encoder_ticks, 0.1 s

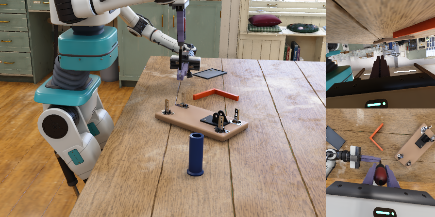R joints 101 2 -83 90 -82 97 94, 394 61 252, 5 0 -100, -9 -100 0, 33. L joints 27 48 -51 88 -39 63 -103, 391 71 90, -9 -99 -14, 100 -9 0, 2. Torso joints 343. Base. Camera 485 -1640 619, -9 93 -36, 100 10 1
3199,2076,1101,3072,1117,3155,3113,33,2351,2589,1465,3045,1601,2766,879,2,343,0,0,2048

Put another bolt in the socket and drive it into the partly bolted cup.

3200,2076,1101,3072,1118,3156,3113,0,2351,2589,1465,3044,1601,2766,879,5,343,0,0,2048
